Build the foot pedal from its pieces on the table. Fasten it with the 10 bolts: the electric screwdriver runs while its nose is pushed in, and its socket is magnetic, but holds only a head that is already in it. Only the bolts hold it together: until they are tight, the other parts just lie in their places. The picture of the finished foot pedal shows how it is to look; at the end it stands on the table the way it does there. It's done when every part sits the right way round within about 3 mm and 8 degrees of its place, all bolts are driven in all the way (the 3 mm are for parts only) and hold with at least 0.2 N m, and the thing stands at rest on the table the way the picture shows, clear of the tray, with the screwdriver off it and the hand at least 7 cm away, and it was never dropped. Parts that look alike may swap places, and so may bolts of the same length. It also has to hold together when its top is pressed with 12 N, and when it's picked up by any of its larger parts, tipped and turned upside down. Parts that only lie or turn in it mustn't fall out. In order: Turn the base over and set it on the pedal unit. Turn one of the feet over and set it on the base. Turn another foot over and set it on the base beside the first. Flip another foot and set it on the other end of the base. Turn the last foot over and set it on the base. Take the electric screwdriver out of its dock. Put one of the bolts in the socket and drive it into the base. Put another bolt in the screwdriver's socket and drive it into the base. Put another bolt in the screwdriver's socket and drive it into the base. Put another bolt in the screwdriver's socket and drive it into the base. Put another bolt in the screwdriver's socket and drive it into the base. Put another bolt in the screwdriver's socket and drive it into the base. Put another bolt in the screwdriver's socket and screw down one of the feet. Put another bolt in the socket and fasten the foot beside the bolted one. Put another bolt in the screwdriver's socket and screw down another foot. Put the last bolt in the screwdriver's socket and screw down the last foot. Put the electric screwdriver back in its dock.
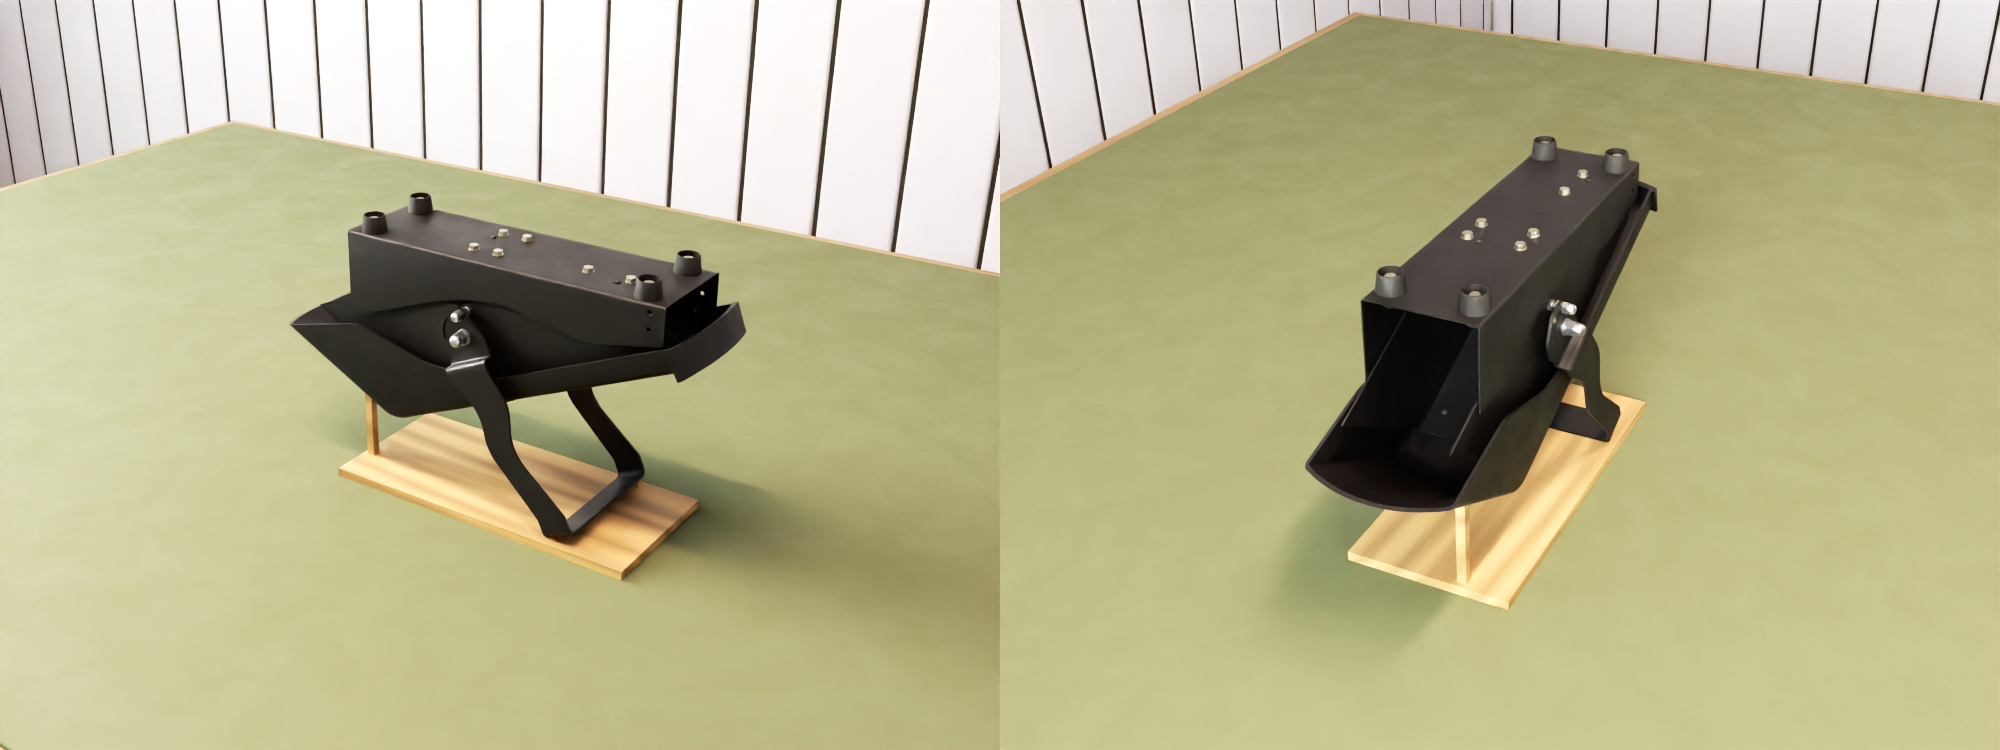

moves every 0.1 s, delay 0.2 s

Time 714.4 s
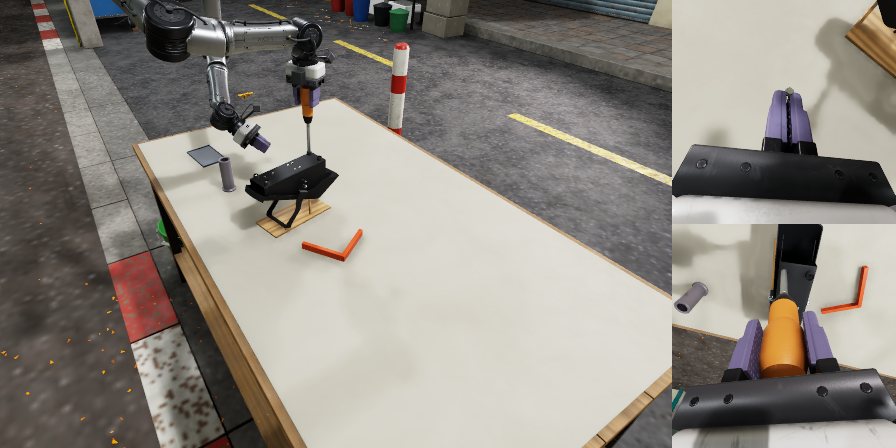C537 R481613539500600500589500454037e409557501 L442674586580557482478500402002e389606664

hold
hold
hold
hold
hold
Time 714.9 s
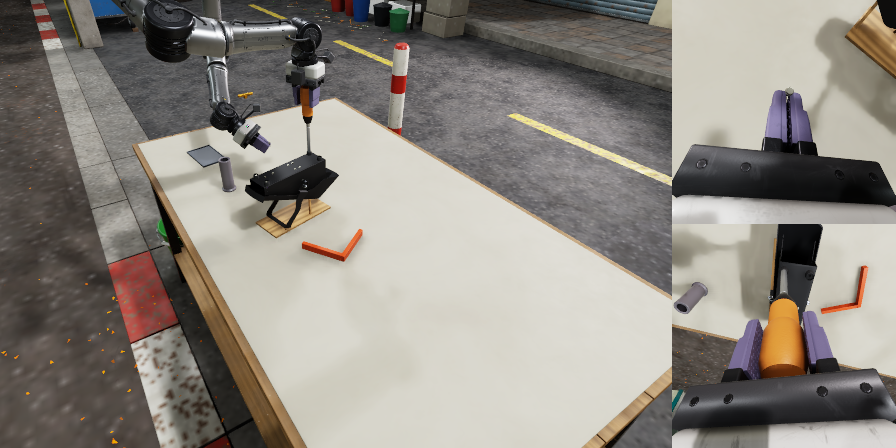C537 R481613539500600500589500454037e409557501 L442673586580557482478500402002e389606664

hold
hold
hold
hold
hold
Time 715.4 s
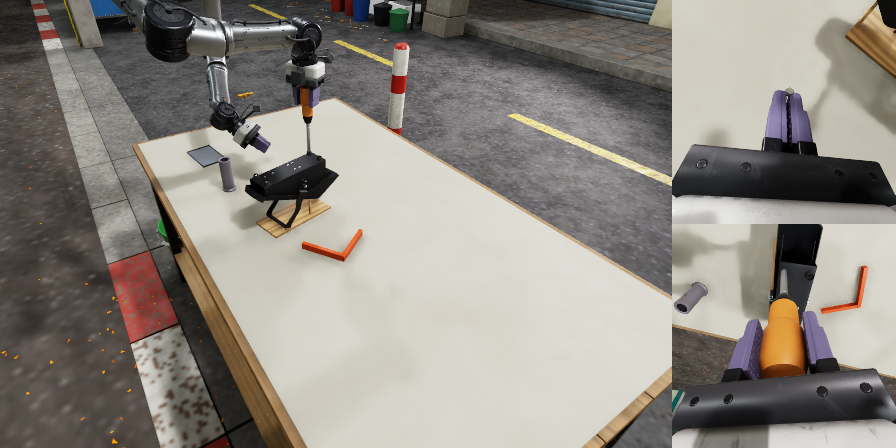C537 R481613539500600500589500454037e409557501 L442673586580557482478500402002e389606664

hold
hold
hold
R499499500
R499498500
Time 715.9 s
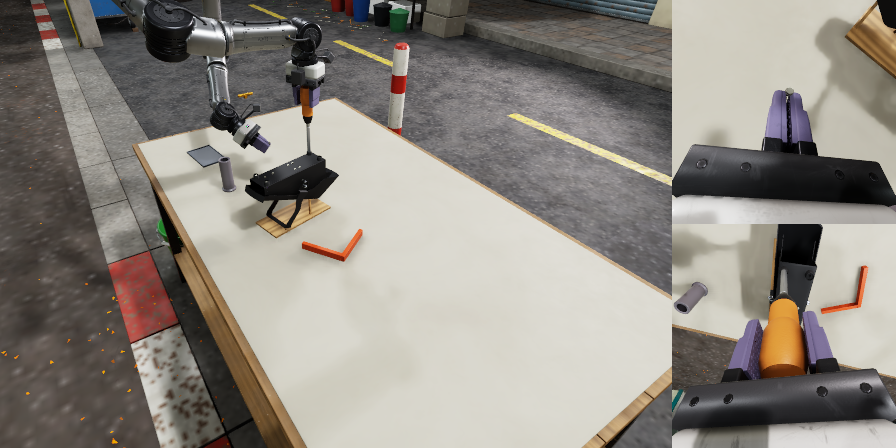C537 R481613539500600500589500454037e409557501 L442673586580557482478500402002e389606664

R500496500
R499492501
R498485503
R494484507
R486489515500499500500
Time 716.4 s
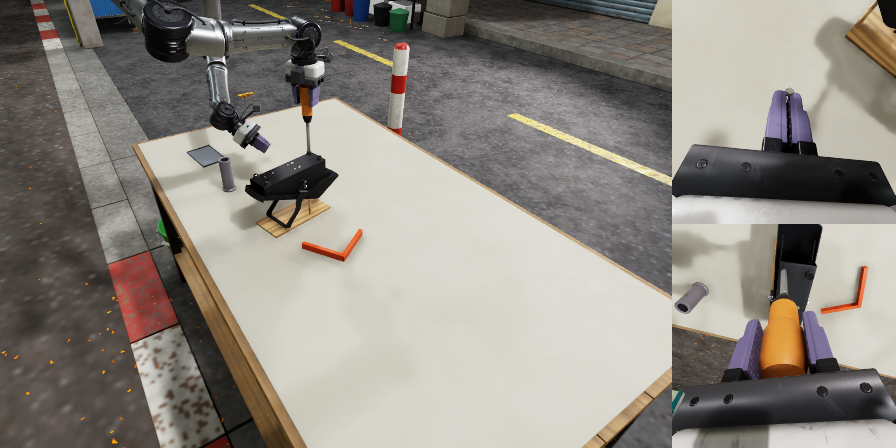C537 R480612539500600501589500454037e409557501 L442673586580557482478500402002e389606664

R477495524
R470500533500498500500
R468505537500498500500
R469510535500498500500
R471516532500498501500e496513508
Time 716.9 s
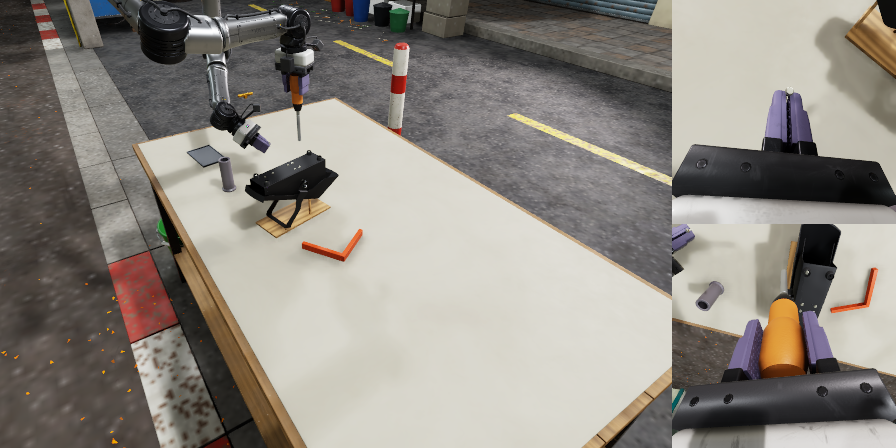C537 R472608549500600501590500456037e407559499 L442674586580557482478500402002e389606664

R470520532500498501500
R469521534500498500500
R470521532501498500500
R476518526501498500500
R484512517
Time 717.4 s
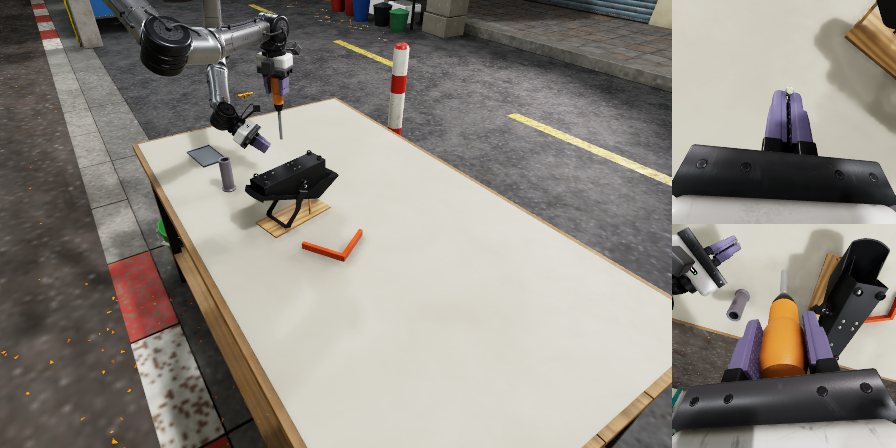C537 R455617568500600500591500459037e404567504 L442673586580557482478500402002e389606664

R491506510
hold
hold
hold
hold
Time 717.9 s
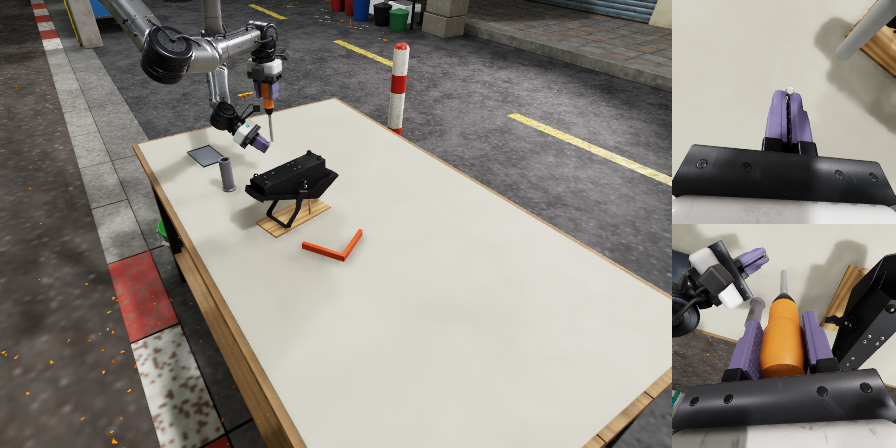C537 R447623576500600501592500461037e402572508 L442674586580557482478500402002e389606664

R500500500
hold
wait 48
R500499500500498500500 L501500498
R500499500500496500500 L502501496500500501500
R501499500500492500500 L504501492501500503500
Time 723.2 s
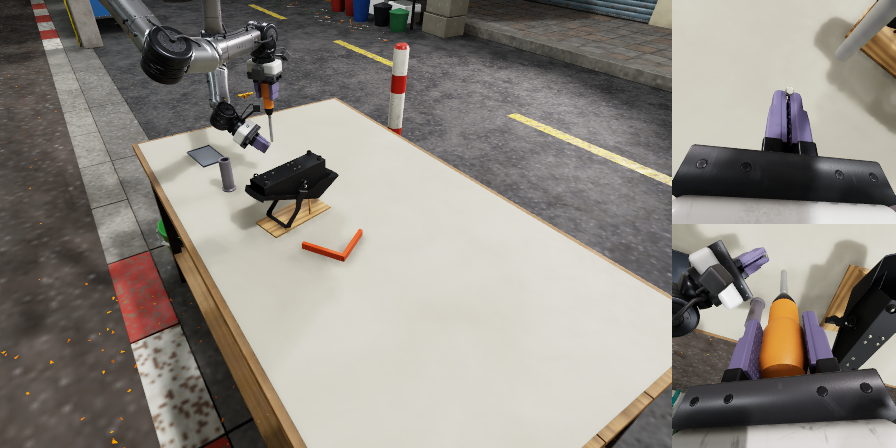C537 R447623576500600501592500462037e402572508 L442674586580557482478500402002e389606664

R501499500500487500500 L505501489501500505500
R501498500500483500500 L505501486501500505500
R501498500500481500500 L505501485501500505500e508501487
R500499500500484500500 L505500487501500505500
R500499500500490500500 L504500492501500504500
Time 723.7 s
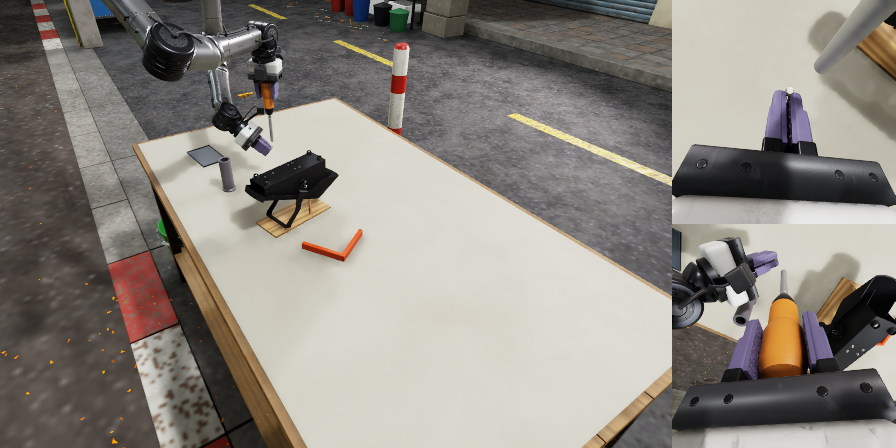C537 R448623576500600501598500482037e403570508 L444674581577562483478500402002e390607660

R500499500500495500500 L502500496
L500500498
hold
hold
hold
hold
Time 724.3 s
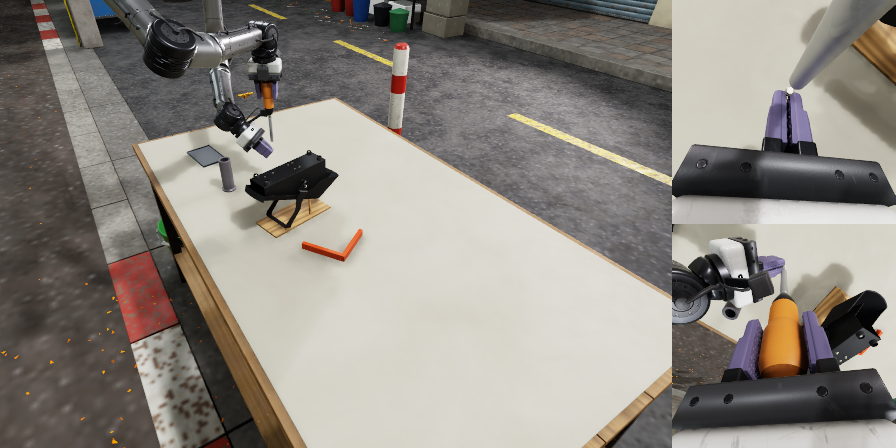C537 R448623576500600501600500496037e405568507 L445674577574566484478500402002e392607656

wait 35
L500497500500501500500
L500494500500502500500
L501492501500503500500
L501490500500504500500
L501489501500503500500
L501491501500502500500
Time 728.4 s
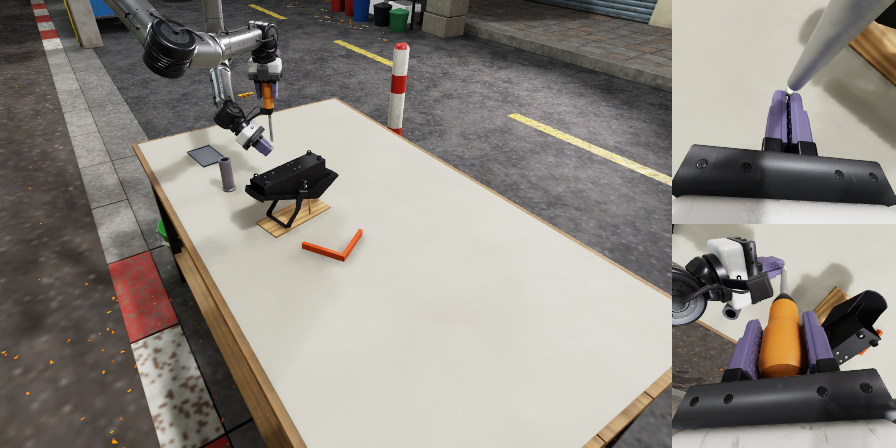C537 R448623576500600501600500495037e405568507 L445672577573566482476500403002e392607658

L500493500
L500496500500499500500
L500498500500496500500
L500499499500495500500
L500499499500494500500
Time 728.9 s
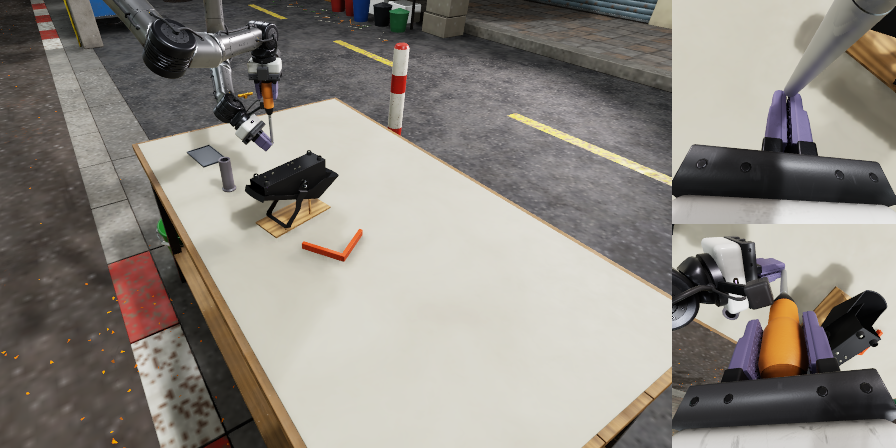C537 R448623576500600501600500495037e405568507 L445668578572566480473500404002e392607661

L500499500500494499500
L500500500500494500500
L500500500500496500500
L500499500500500500500
L501499501500503500500
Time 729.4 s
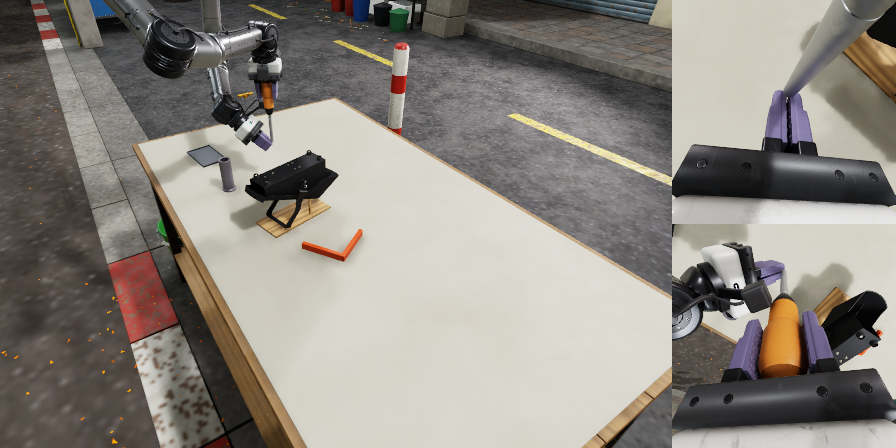C537 R448623576500600501600500496037e405568507 L445667577574566488484500401002e389607656

R500500500499500500500 L500499500500503500500
L500499499500503500500
hold
hold
R500500500
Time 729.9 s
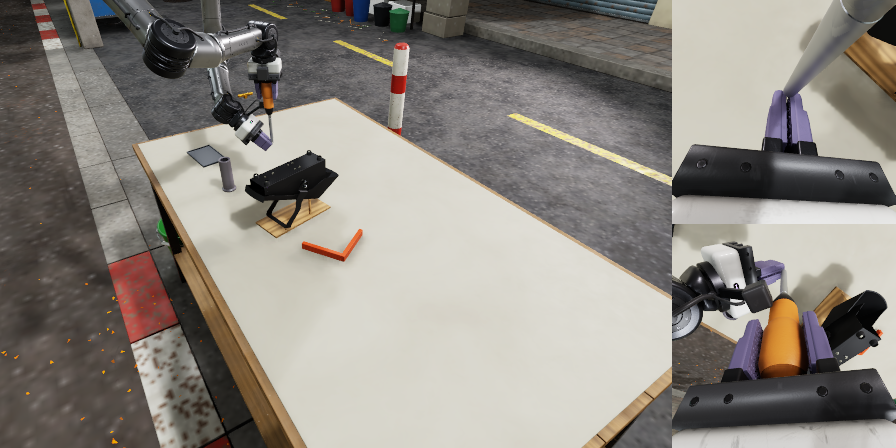C537 R448623576500600501600500495037e405568507 L445667577574566485480500402002e390607658

L500499500
hold
hold
hold
L500499500500500499500
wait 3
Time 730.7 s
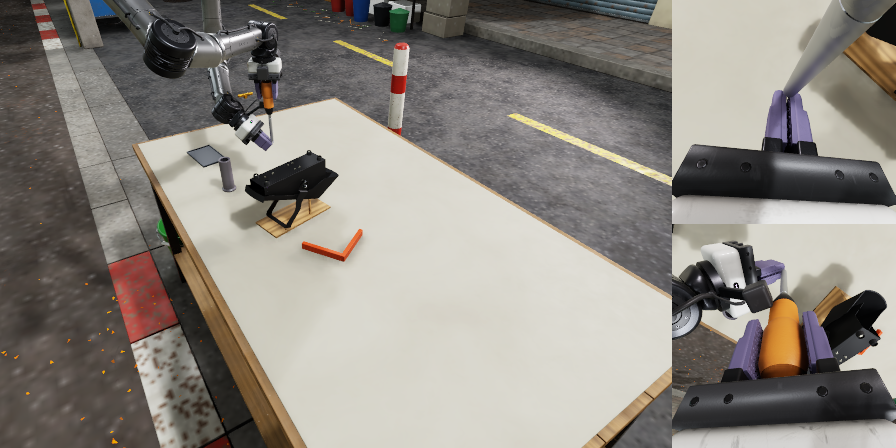C537 R448623576500600501600500495037e405568507 L445667577574566485480500402002e390607658

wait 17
L500500500500500500514
L500500500500500500508
hold
hold
hold
hold
hold
hold
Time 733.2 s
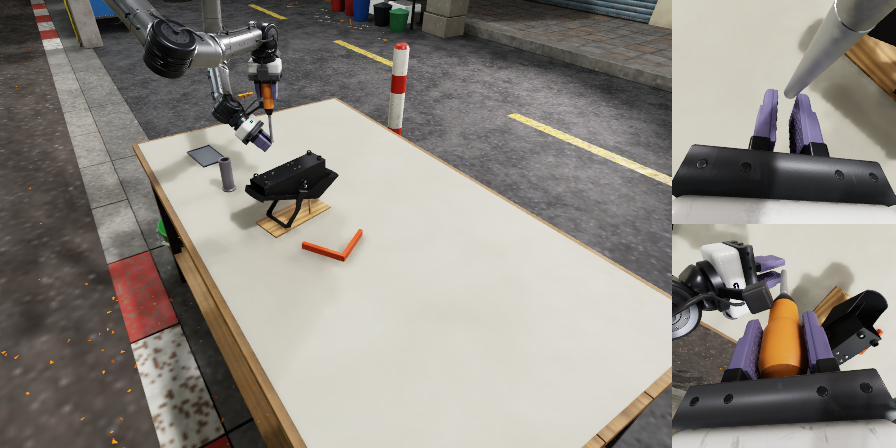C537 R448623576500600500600500495037e405569507 L445667577574566485480500402016e390607658

L500500500500500500504
hold
R500498500 L500500500500500500519
R500496500 L497500501
R501493499 L493500502
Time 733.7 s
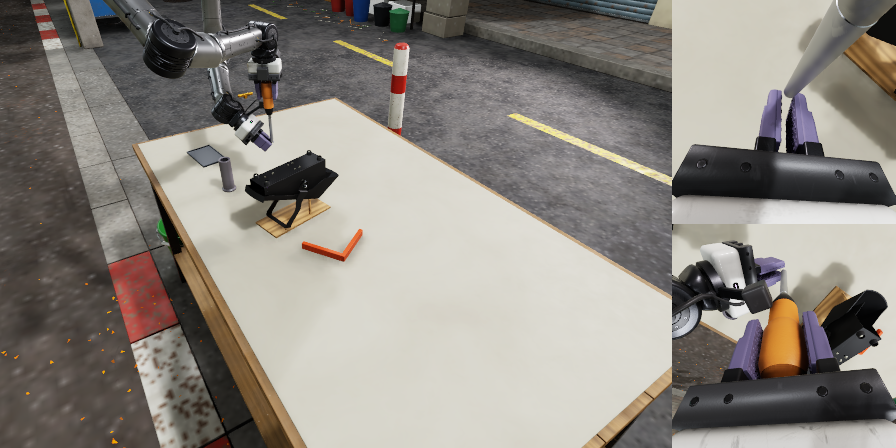C537 R448623576500600501600500496037e405568507 L445667577574566485480500402017e390607658

R504489496500501500500 L483500504
R509484491500503500500 L475500505
R517479481500506500500 L470498508500500501500e484497512
R525477473500508500500 L473495512501501503500
R529477469500509500500 L490488519503503508500
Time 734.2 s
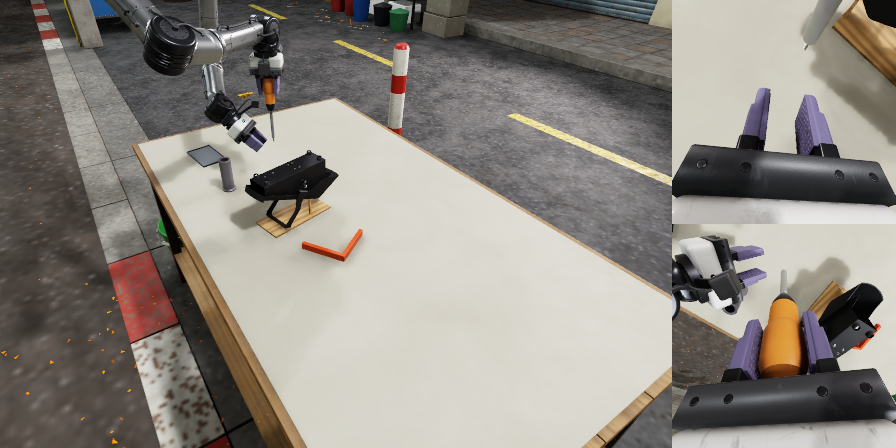C537 R450617574500600501600500492037e406566506 L437667580574566485480500402028e386606660

R529479468500509500500 L507480526504504512500
R532481466500510500500 L521473529505505515500e516498532
R535483465500511499500 L525471530506505517500
R537487463500512499500 L528470531506506518500
R537492462500512500500 L528470532506506518500
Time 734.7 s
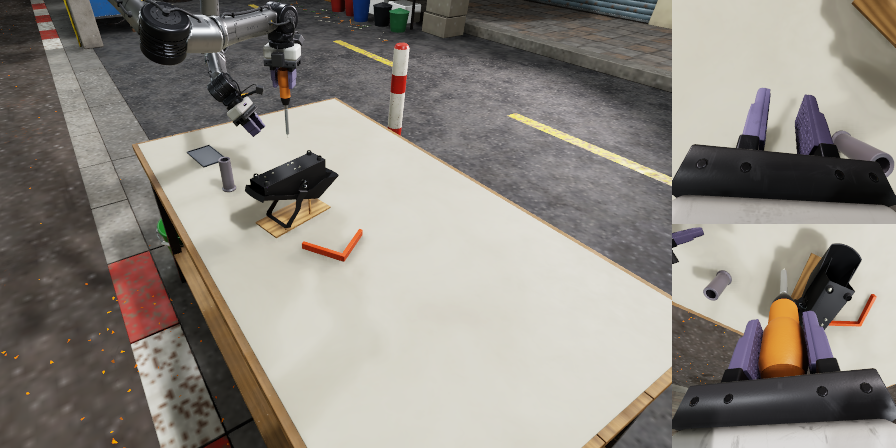C537 R465607556499600501597501475037e407558500 L437658592558580486473502404028e385604673

R534497465500511500500e508488501 L528470531507506518500e538495521
R531498468499510499500 L528470530507506518500
R526500473499507499500 L528471530506505517500
R519501480500504500500 L526473530506505516500
R513502485500502500500 L526473530506505516500
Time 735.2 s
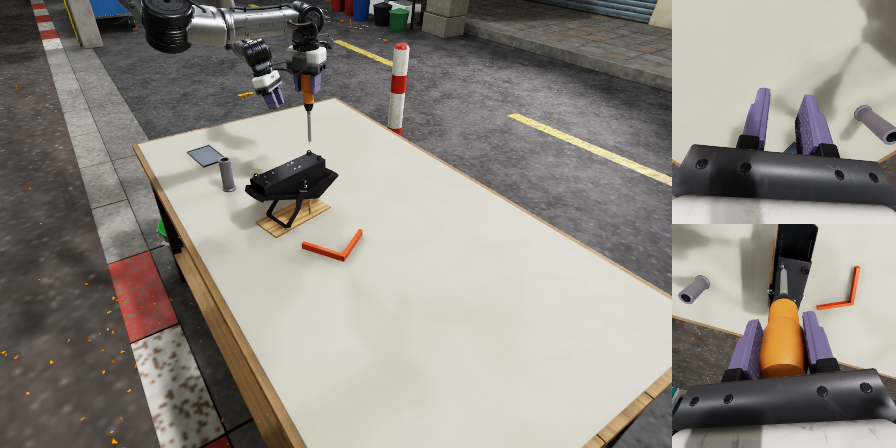C537 R483604537500600501590500456037e411552499 L451642608528596491462503408028e402602686

R510501489 L525474528506505516500
R507501493 L519480521505503512500
R504501496 L512487513503502507500
L505494506
L502498502501500501500
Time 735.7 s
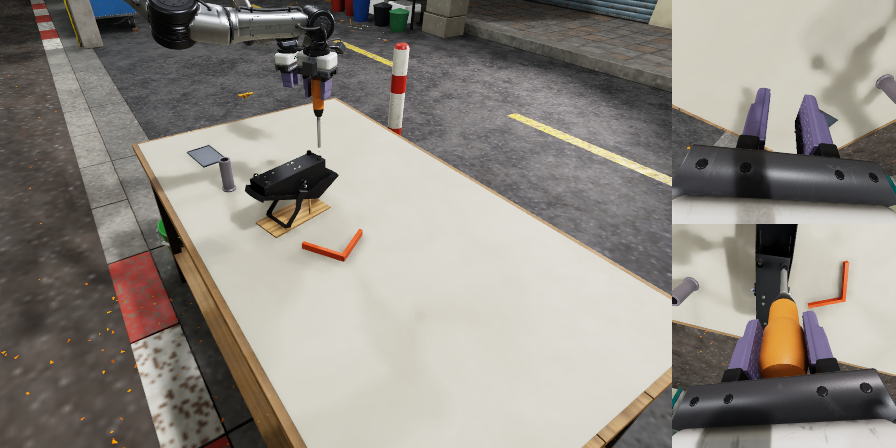C537 R489605531500600501589500454037e413551501 L462629622503600500454501411028e419598690

hold
hold
hold
hold
hold
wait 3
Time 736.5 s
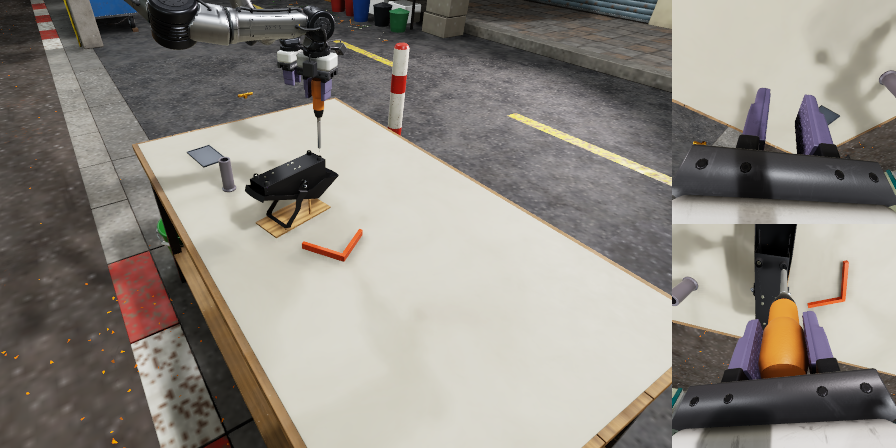C537 R489605531500600501589500454037e413551502 L463628623501600501453501412028e421597690

hold
hold
hold
hold
hold
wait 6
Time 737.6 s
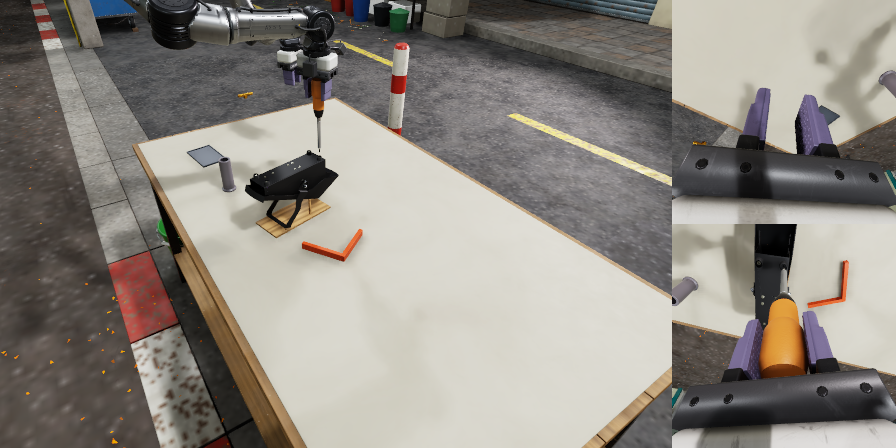C537 R489605531500600501589500454037e413551502 L463628623501600501453501412028e421597690

hold
hold
hold
hold
hold
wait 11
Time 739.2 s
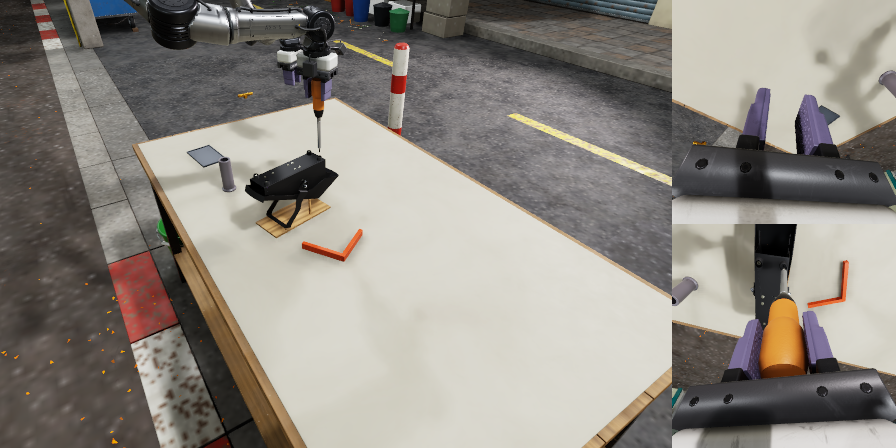C537 R489605531500600501589500454037e413551502 L463628623501600501453501412028e421597690

hold
hold
hold
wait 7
R500501500
R500503500
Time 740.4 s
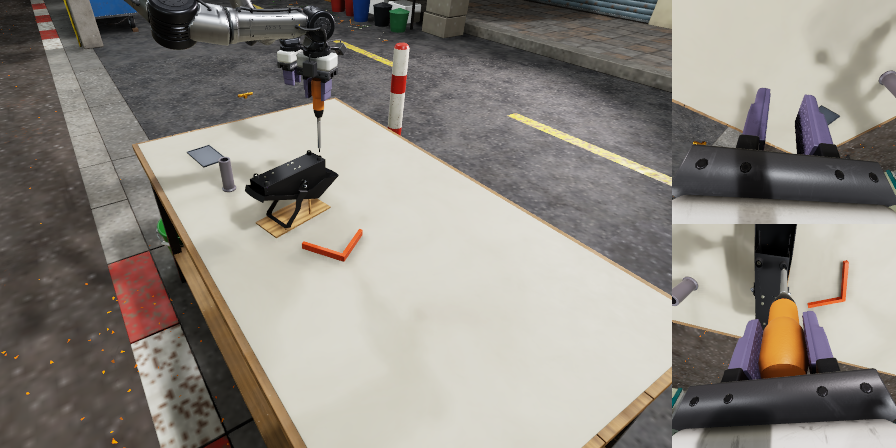C537 R489605531500600501589500454037e413551502 L463628623501600501453501412028e421597690

R500506500
R500507500
R500506500
R500505500
R500504500
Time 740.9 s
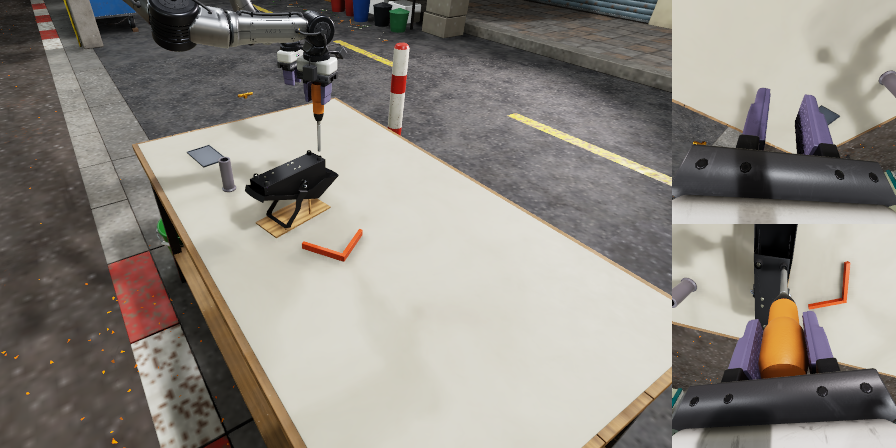C537 R489608531500600501589500454037e413552502 L463628623501600501453501412028e421597690

R500503500
R500501500
R500501500
hold
R500500500
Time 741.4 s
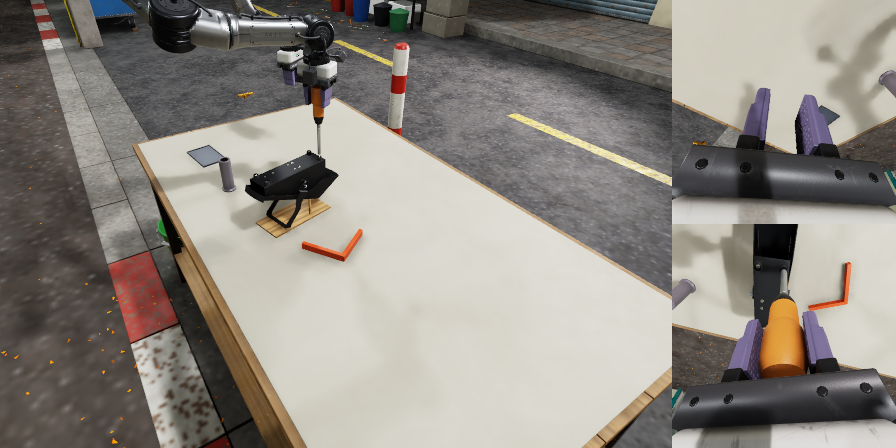C537 R489610531500600501589500454037e413553503 L463628623501600501453501412028e421597690

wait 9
R500500500
hold
R500501500
hold
R500501500
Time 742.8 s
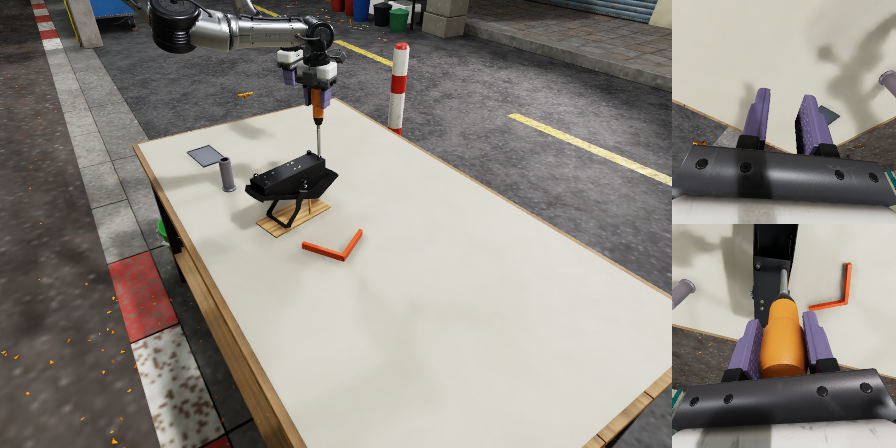C537 R489611531500600501589500454037e413553503 L463628623501600501453501412028e421597690

hold
R500501500
R500501500
hold
R500500500
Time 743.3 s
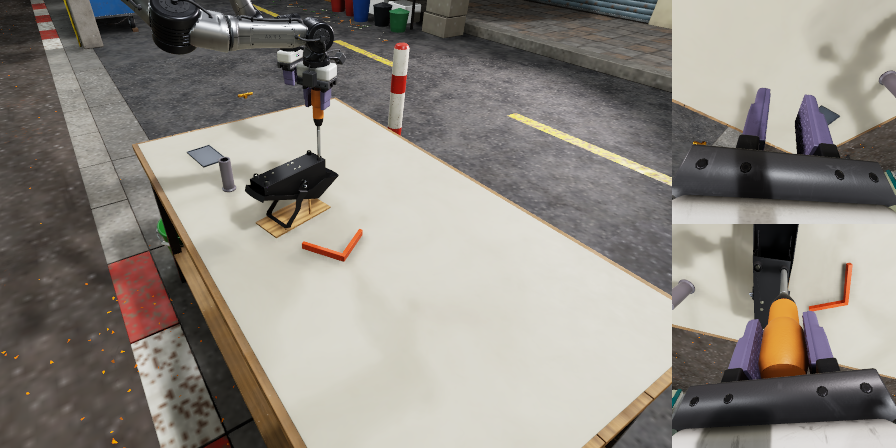C537 R489612531500600501589500454037e413554503 L463628623501600501453501412028e421597690

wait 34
R501500500
hold
R502500500
R502501500
R502501499
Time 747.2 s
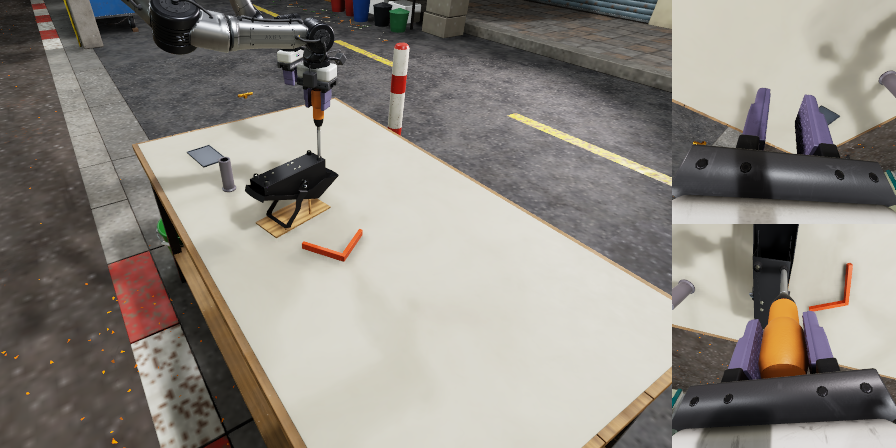C537 R489612531500600501589501454037e413554504 L463628623501600501453501412028e421597690

hold
hold
R500500499
hold
R499500500
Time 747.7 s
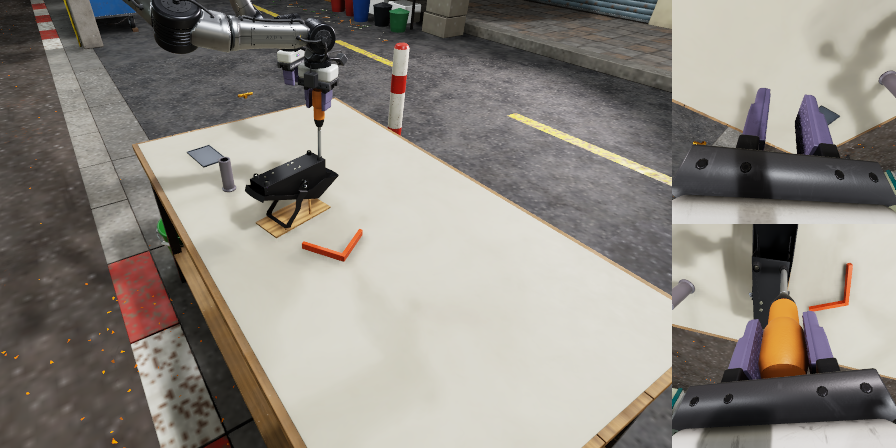C537 R489612530499600501589501454037e413554504 L463628623501600501453501412028e421597690

hold
hold
hold
hold
hold
hold
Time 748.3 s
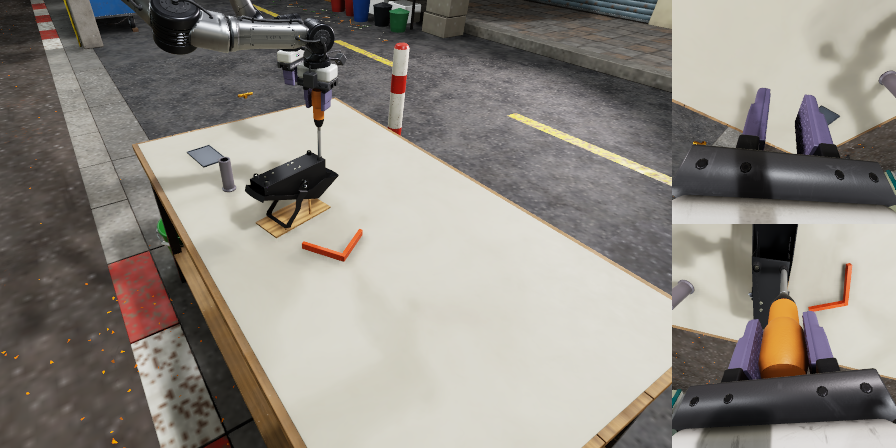C537 R489612530500600501589500454037e413554504 L463628623501600501453501412028e421597690

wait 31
R500502500
R500503500
R500504500
R499505500
hold
R499504501
hold
R500504500 L500500501
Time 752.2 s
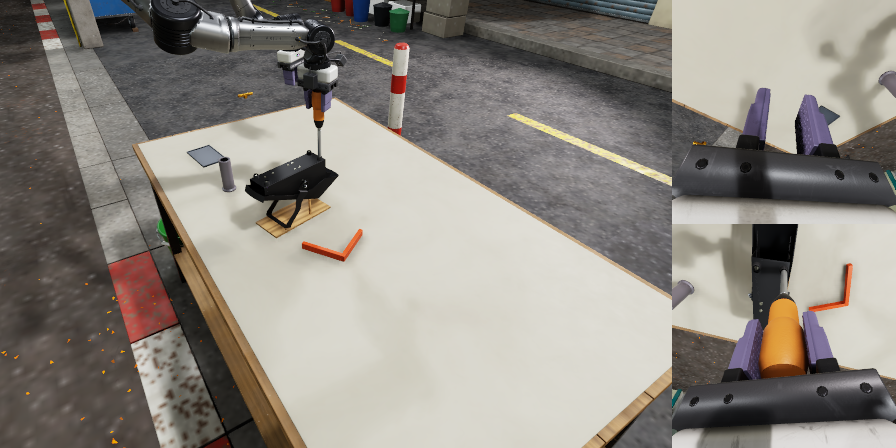C537 R489613530500600501589501454037e413554504 L463628622501600501453501412028e421597690

R500504500
hold
hold
R499504500
hold
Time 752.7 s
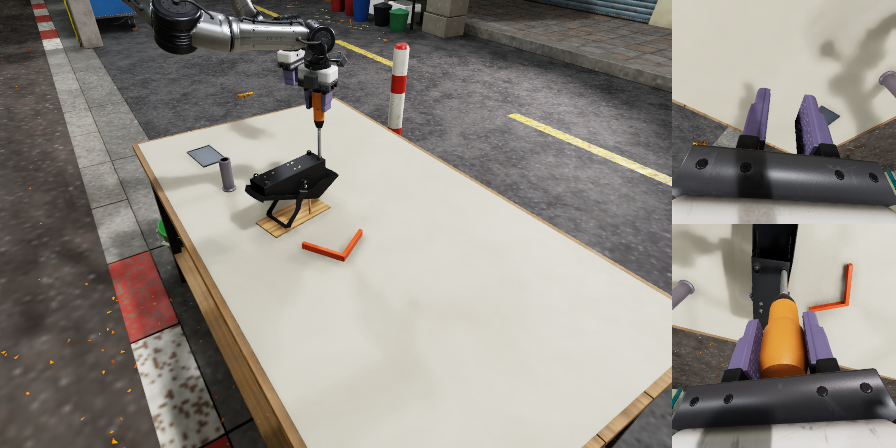C537 R489613530499600501589501454037e413554504 L463628623501600500453501412028e421597691

hold
R500504500
hold
hold
hold
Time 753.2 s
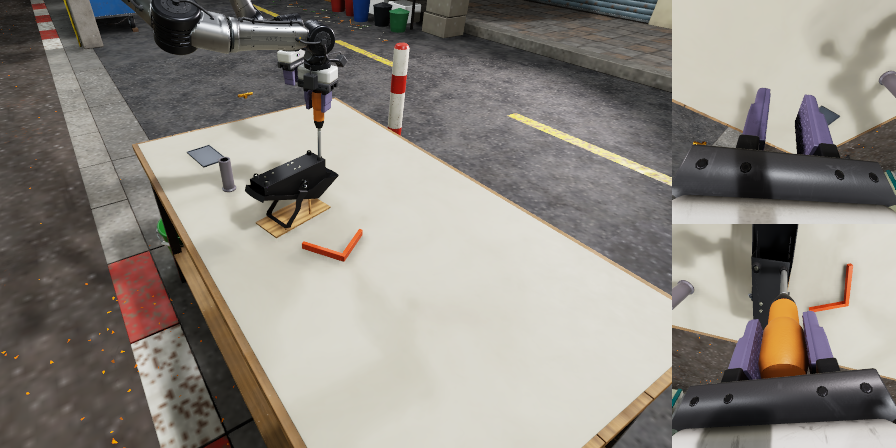C537 R489613530499600501589501454037e413554504 L463628623501600501453501412028e421597691

hold
hold
R499504500
hold
hold
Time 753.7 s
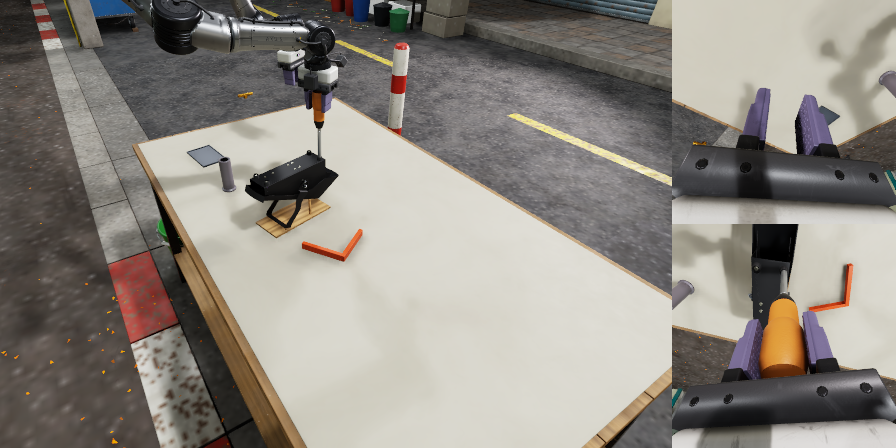C537 R489613530499600501589501454037e413554504 L463628623501600501453501412028e421597691

hold
R499504500
hold
hold
R500504500
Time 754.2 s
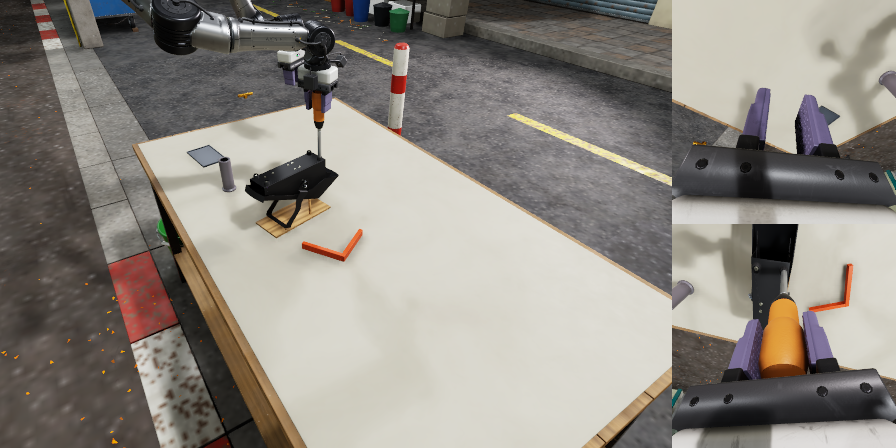C537 R489614530500600501589501454037e413554504 L463628623501600501453501412028e421597691

hold
R499504500
hold
hold
R499505500
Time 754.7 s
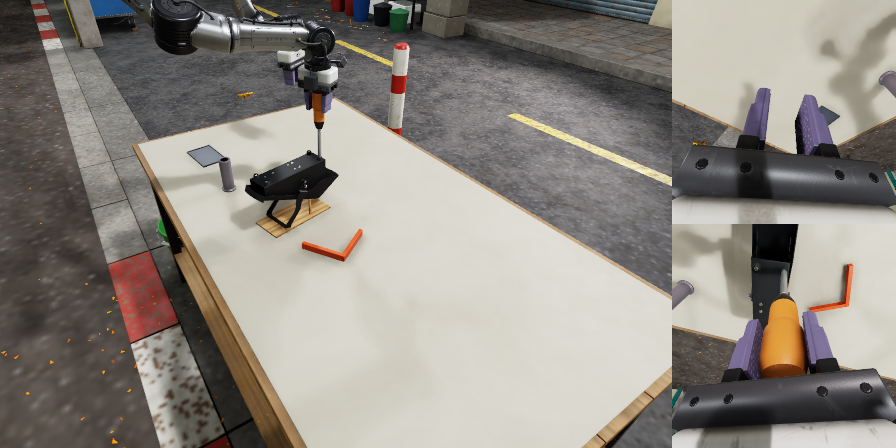C537 R489614530500600501589501454037e413554505 L463628623501600501453501412028e421597691

hold
hold
hold
hold
hold
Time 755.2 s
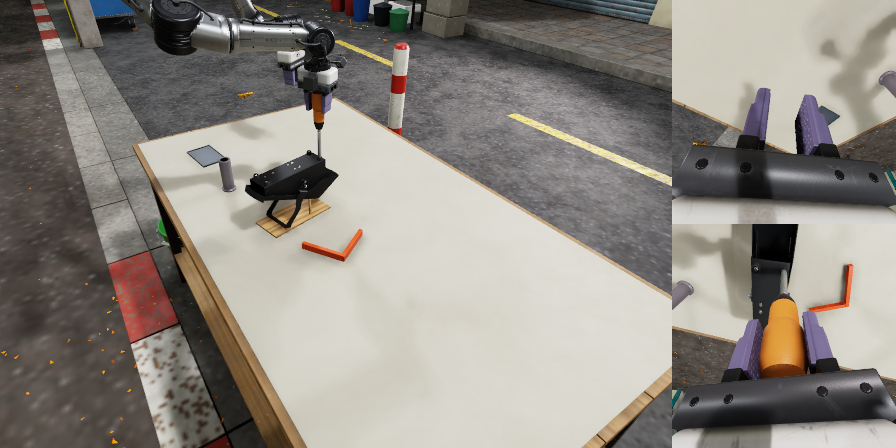C537 R489614530500600501589501454037e413555504 L463628623501600501453501412028e421597691

hold
hold
hold
hold
hold
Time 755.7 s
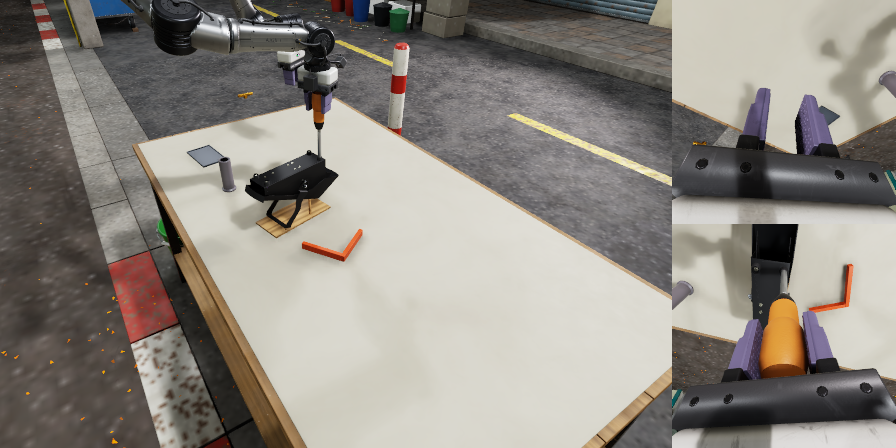C537 R489614530500600501589501454037e413555504 L463628623501600501453501412028e421597691

hold
R500503500
R500502500
R500501500
R500500500
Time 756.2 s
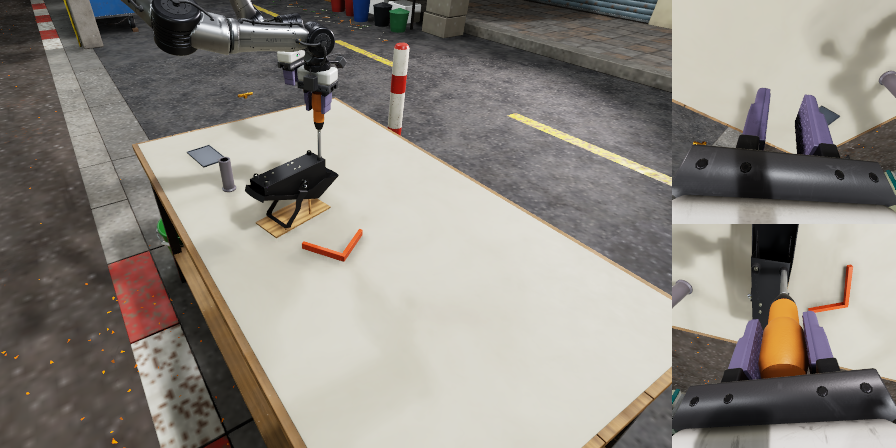C537 R489614530500600501589501454037e413554505 L463628623501600501453501412028e421597691

R500499500
hold
hold
hold
hold
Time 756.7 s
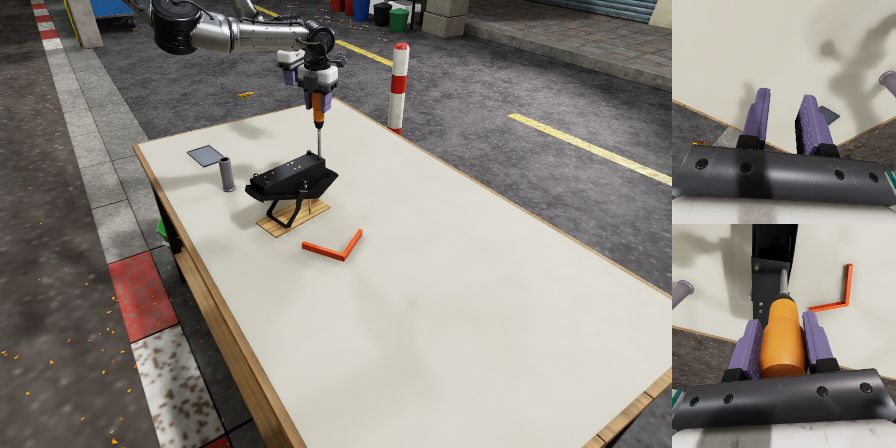C537 R489613530500600501589501454037e413554504 L463628623501600501453501412028e421597691

hold
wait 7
R500500500
R499499500
R500496500
R500492500
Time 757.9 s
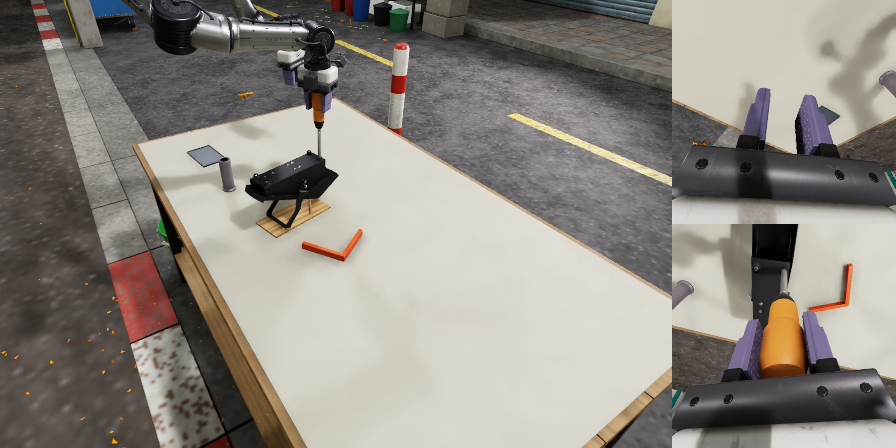C537 R489613531500600501589501454037e413554504 L463628623501600501453501412028e421597691

R501484499
R502476499
R501472499e502486491
R500471500
R500477500
